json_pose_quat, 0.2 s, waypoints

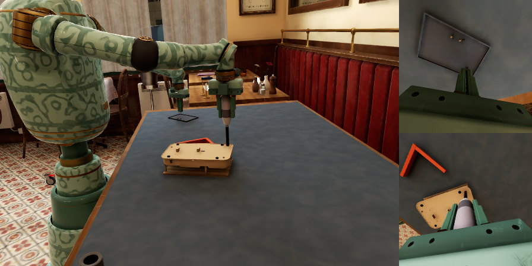R 593 -118 180, 0 1 -100, 94 -34 0, 33. L 406 571 39, 0 0 -100, -84 55 0, 2. Base. Camera 474 -1170 465, 2 95 -31, 100 -4 -6
{"right": {"position": [0.593, -0.118, 0.180], "rotation": [0.002, -0.818, -0.575, -0.003], "gripper": 0.033}, "left": {"position": [0.406, 0.571, 0.039], "rotation": [0.002, -0.476, 0.879, 0.001], "gripper": 0.002}, "base": [0.000, 0.000, 0.000]}

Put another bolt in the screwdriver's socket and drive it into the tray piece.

{"right": {"position": [0.593, -0.117, 0.174], "rotation": [0.005, -0.819, -0.573, -0.005], "gripper": 0.023}, "left": {"position": [0.407, 0.571, 0.038], "gripper": 0.000}}
